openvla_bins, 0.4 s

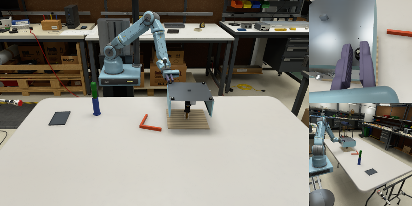R 94 -142 1474, 16 64 -75, -99 7 -15, 12. Base. Camera 811, 1 -87 -49

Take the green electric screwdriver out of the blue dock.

120 110 123 130 131 131 60 128 128 128
